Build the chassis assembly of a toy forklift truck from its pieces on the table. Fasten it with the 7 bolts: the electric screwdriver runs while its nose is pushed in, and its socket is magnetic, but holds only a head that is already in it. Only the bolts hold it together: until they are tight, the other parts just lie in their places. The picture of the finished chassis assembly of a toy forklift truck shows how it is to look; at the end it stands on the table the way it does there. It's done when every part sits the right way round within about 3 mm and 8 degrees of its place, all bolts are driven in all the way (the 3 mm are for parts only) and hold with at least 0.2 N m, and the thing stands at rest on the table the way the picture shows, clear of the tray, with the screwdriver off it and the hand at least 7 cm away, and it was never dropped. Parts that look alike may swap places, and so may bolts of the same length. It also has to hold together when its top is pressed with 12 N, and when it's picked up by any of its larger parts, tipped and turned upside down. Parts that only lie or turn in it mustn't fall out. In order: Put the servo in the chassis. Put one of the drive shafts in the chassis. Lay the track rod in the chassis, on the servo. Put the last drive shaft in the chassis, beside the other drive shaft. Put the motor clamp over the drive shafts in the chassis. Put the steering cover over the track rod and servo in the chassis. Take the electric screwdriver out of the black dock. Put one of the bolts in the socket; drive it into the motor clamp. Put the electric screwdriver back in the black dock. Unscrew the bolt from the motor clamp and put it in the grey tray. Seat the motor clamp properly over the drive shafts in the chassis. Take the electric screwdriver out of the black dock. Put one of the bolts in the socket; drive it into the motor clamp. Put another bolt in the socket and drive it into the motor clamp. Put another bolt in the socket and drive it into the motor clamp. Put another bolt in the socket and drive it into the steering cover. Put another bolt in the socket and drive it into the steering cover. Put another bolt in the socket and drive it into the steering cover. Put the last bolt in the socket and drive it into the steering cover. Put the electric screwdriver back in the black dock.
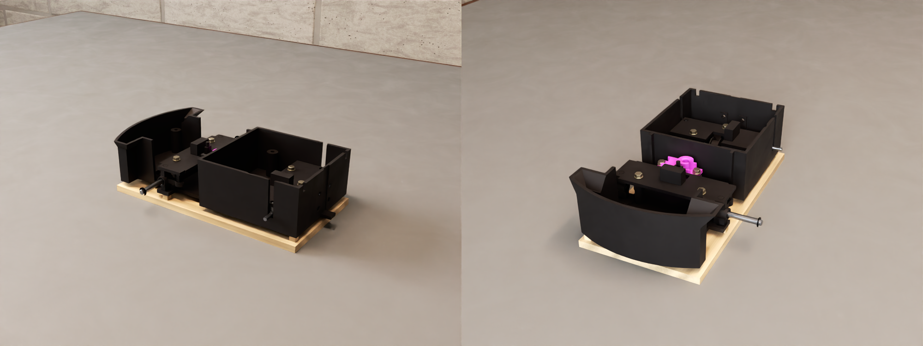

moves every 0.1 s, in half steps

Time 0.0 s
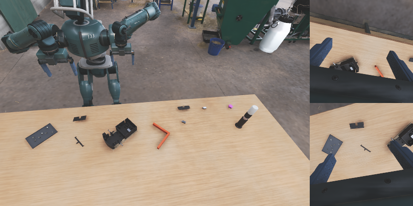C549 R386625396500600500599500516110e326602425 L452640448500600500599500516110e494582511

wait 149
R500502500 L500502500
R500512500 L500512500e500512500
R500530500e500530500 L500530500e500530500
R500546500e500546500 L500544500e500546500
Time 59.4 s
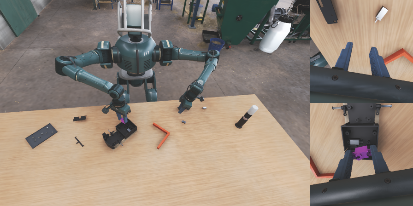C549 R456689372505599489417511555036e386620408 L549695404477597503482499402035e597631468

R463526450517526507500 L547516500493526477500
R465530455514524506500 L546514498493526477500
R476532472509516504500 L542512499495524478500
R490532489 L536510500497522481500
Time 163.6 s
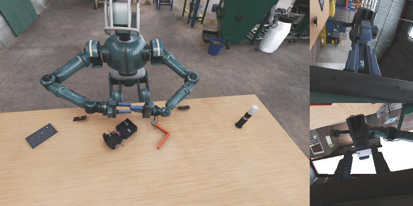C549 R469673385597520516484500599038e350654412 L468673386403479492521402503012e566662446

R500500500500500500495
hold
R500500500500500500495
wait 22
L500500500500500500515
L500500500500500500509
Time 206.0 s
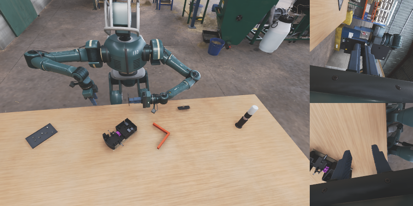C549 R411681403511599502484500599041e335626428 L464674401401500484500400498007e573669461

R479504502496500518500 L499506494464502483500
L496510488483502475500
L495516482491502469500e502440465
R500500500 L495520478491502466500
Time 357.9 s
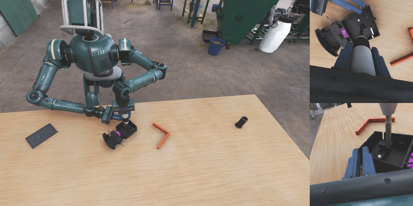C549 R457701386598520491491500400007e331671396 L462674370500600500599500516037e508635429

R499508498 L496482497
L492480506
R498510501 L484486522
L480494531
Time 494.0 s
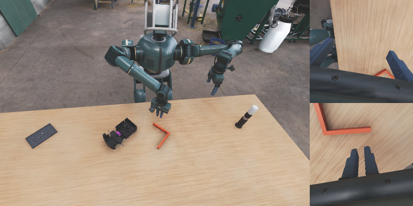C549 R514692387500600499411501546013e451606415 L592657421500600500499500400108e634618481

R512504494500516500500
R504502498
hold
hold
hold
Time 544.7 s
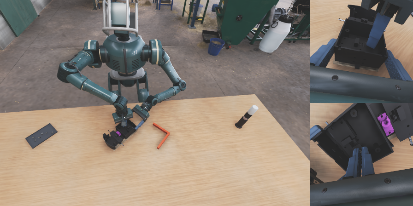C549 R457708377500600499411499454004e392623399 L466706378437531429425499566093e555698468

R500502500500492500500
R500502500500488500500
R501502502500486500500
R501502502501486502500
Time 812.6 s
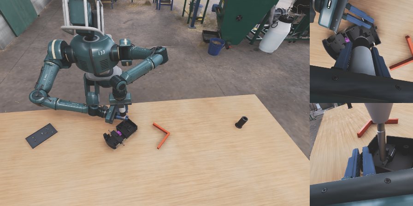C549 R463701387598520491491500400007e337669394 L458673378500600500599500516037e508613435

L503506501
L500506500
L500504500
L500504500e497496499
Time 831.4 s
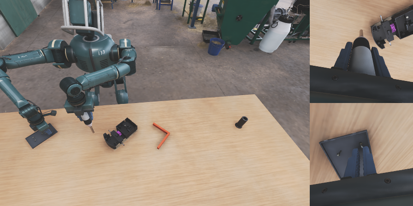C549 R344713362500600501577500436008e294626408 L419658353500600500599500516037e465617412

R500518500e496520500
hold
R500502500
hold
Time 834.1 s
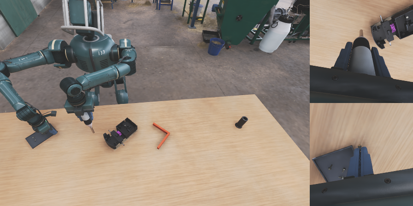C549 R356710361520598508570491429001e294632407 L419658353500600500599500516037e465617412

R564490494513514469500
R564490494515512468500
R563488492516512469500
R563488492516512469500
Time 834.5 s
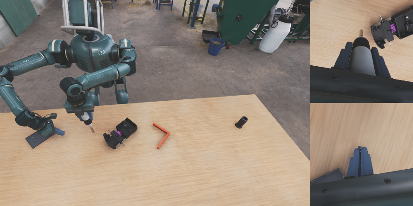C549 R370708359543589515560485421001e297637404 L419658353500600500599500516037e465617412

R564488494517512471500
R563488495517512471500
R563486492518512470500e522524486
R561486491518512470500
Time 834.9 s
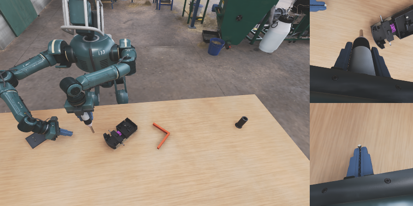C549 R384705357563575522549484414001e301642401 L419658353500600500599500516037e465617412

R562486493518510470500
R562486493521508471500
R561484491521508471500
R561484491521508471500
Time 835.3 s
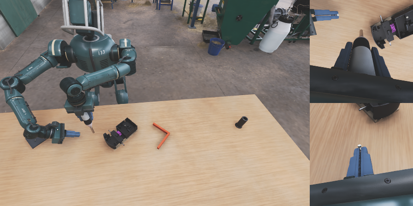C549 R397702355579556527540488409001e308650398 L419658353500600500599500516037e465617412

R561484491521508471500
R559484492522508473500
R559484492522506473500
R559484492522506473500
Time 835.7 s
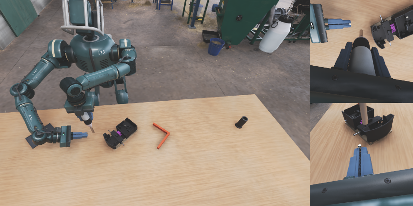C549 R408699354588536530535494406001e317659395 L419658353500600500599500516037e465617412

R550486492518504477500
R537490494514502484500
R521494496508502489500
R506498499
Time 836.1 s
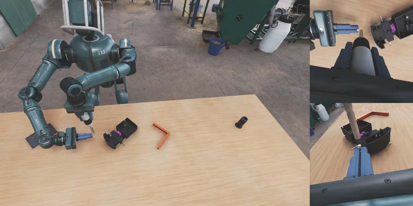C549 R417697352593521532532500405001e325664395 L419658353500600500599500516037e465617412

hold
hold
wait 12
L497498499
L489500497
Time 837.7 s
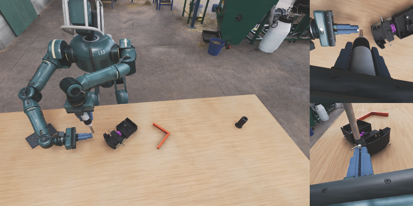C549 R417697352593521531532500405001e325665395 L419658353500600500599500516037e464617412

L484504495
L488506495
L494506497
R500498500 L499504498
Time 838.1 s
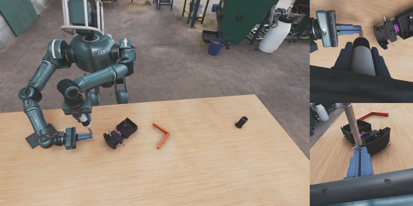C549 R417697352593521531532500405001e325665395 L416660352500600500599500516037e462618411

L500504500500488500500
L500500500500450500500
L498500501500414500500
L498498501500400500500
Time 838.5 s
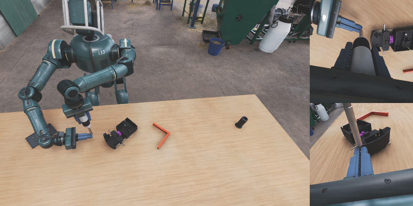C549 R416697352593521531532500405001e325664395 L416660352500600500583500556037e461618411

L497498499500398500500
L499500498500398500500
L499500498500398500500
L499500498500398500500
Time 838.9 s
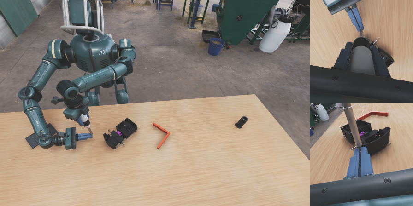C549 R417697352593521531532500405001e325664395 L416660352500600501520500598037e461617411

L500500500500416500500
L500502500500466500500
L500504500500508500500
L500504500500512500500
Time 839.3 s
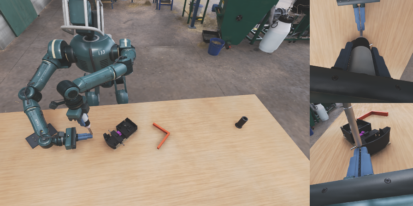C549 R417697352593521531532500405001e325664395 L416660352500600500500500600037e460617411

L500502500500500500500
L500498500
hold
L500498500
hold
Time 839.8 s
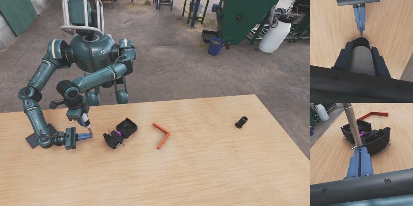C549 R417697352593521531532500405001e325664395 L416660351500600501499499600037e460617411

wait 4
L501496502
L499494503
hold
L500496500
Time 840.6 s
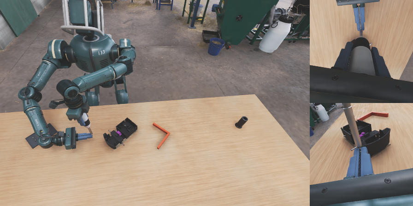C549 R417696352593521531532500405001e325664395 L416660352500600500499500600037e460617412

hold
L500496500
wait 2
L500496500
hold
L498496501
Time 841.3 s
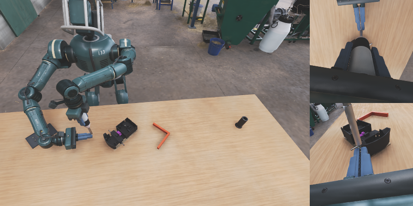C549 R416696352593521531532500405001e325664395 L416659352500600501499499600037e460617412

hold
hold
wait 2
L500494500
L500486500
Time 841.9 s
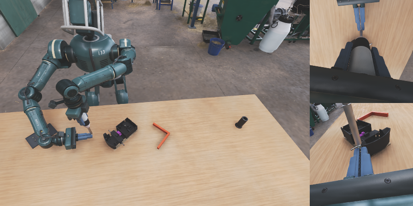C549 R417696352593521531532500405001e325664395 L416659352500600501499499600037e460616412

L500484500500510500500
L501490502500532500500
L501496502500556500500
L501498502500574500500
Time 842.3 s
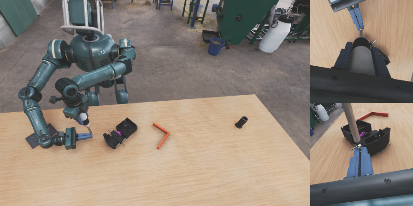C549 R417696352593521531532500405001e325664395 L416657352500600501528500596037e459616412

L500498500500584500500e496498502
Re498494496 L500498500500590500500
R500500500 L500496500499592498500
L501496502500590500500
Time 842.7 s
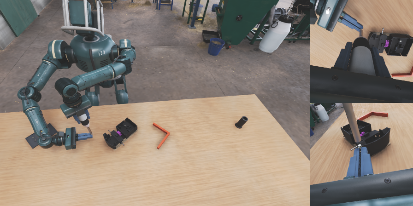C549 R417696352593521531532500405001e325664394 L416657352500600500577500564037e459617412

L500498500500584500500
L500498500500570500500
L501498502500548500500
L509498504500524500500
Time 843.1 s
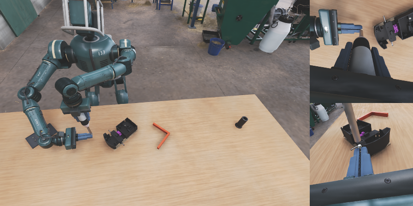C549 R417696352593521531532500405001e325664394 L416657352500600500599500516037e459617411

L514498506
L517498507
L512496505
L506496503
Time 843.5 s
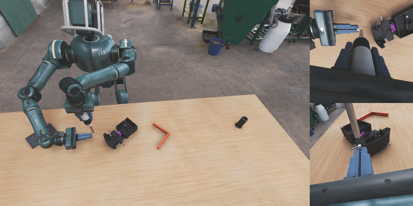C549 R417696352593521531532500405001e325664394 L419657353500600500599500515037e463617412

hold
hold
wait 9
L495500498
L486506494
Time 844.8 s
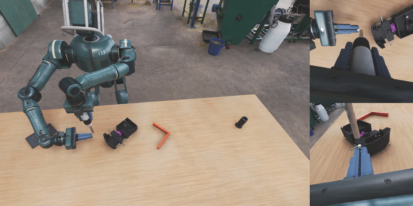C549 R417696352593521531532500405001e325664394 L418657353500600500599500515037e463617412

L484510495
L487508497
L496506497
L500506500
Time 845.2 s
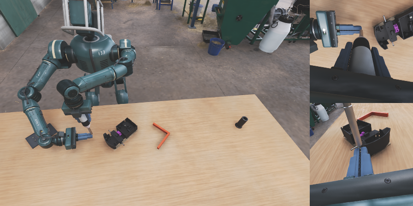C549 R417696352593521531532500405001e325664394 L416660352500600500599500515037e461619411

L500504500500480500500
L501500502500452500500
L498498501500436500500
L498498501500432500500
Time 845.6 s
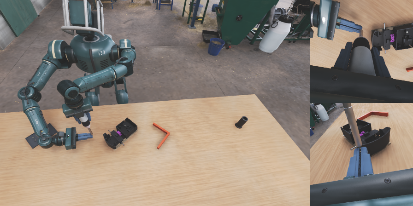C549 R417697352593521531532500405001e325664394 L416660352500600501587500549037e461619411

L498500501500432500500
L498500501500432500500
L499500498500432500500
L498500496500432500500
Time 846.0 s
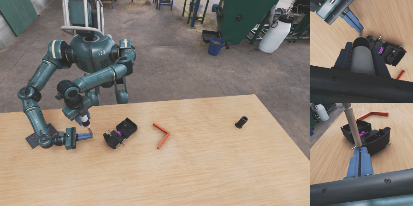C549 R417697352593521531532500405001e325664394 L416660352500600501552500586037e460618411

L499500498500432500500
L499500498500432500500e499490503
L502498499500432500500
L500498500500434500500
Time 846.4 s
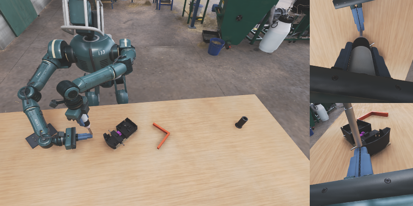C549 R417696352593521531532500405001e325663394 L416660351499600501510499600037e460617412

L500500500
L501502502500506500500
L501502502500518500500
L501502502500504500500
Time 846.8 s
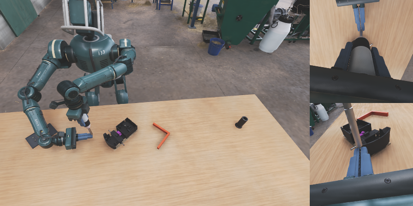C549 R417697352593521531532500405001e325663394 L416661352499600500501500600037e460617412

L500498500
L500496500
hold
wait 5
L500496500
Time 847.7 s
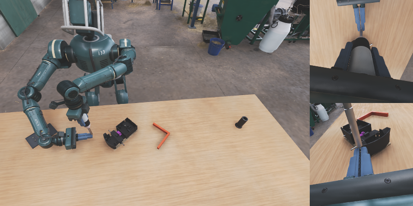C549 R417696352593521531532500405001e325663394 L416660351499600501499499600037e460616412

L500494500
hold
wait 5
L500496500
L500494500
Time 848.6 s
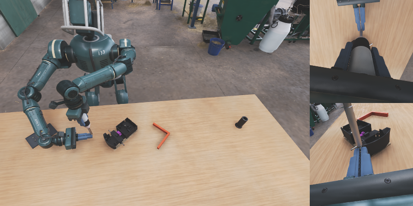C549 R417696352593521531532500405001e325663394 L416660351499600501499499600037e460616412

hold
hold
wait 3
L501496502
L501488502
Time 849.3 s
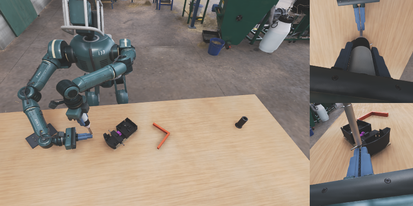C549 R417696352593521531532500405001e325663394 L416659351499600501499499600037e460616412

L501484502500504500500
L498488501500524500500
L500494500500548500500
L500498500500570500500
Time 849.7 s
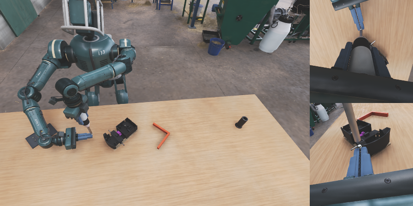C549 R417696352593521531532500405001e325663394 L416657351499600501524499597037e459616412

L500498500499584498500
L500498500499588498500
L500498500500590500500
L500498500500590500500
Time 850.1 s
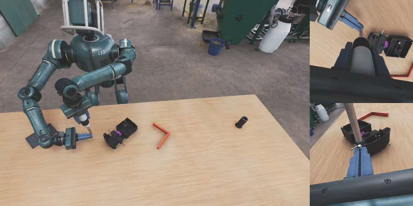C549 R417696352593521531532500405001e325663394 L416657351500600500579500562037e459617411

L501498502500588500500
L499498503500574500500
L501498502500556500500
L506496503500530500500
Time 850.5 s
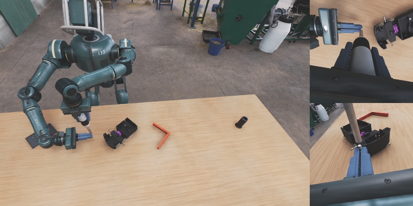C549 R417696352593521531532500405001e325663394 L416658352500600500599500517037e460618411

L513496507500510500500
L515496508
L514496509
L507496505
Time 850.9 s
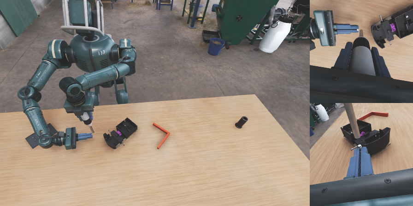C549 R417696352593521531532500405001e325663394 L419657353500600500599500515037e464617412

hold
hold
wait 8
L497500499
L489504497
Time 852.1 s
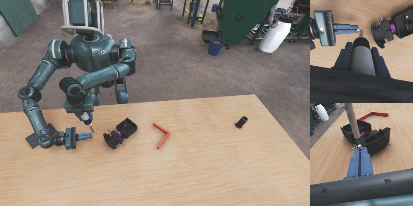C549 R417696352593521531532500405001e325663394 L419657353500600500599500515037e464617412

L484508495
L488508495
L495508498
L500506500
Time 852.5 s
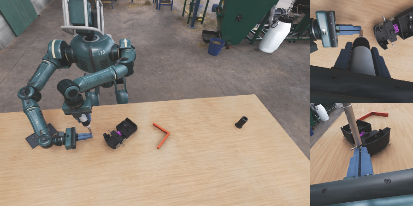C549 R417696352593521531532500405001e325663394 L416660352500600500599500515037e461619411

L500504500500488500500
L500500500500460500500
L500500500500440500500
L498500501500432500500
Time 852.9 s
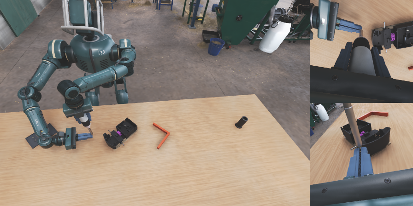C549 R417697352593521531532500405001e325663394 L417660352500600500589500546037e462619411

L497500499500432500500
L497500499500432500500e495492503
L497500499500432500500
L499498498500432500500
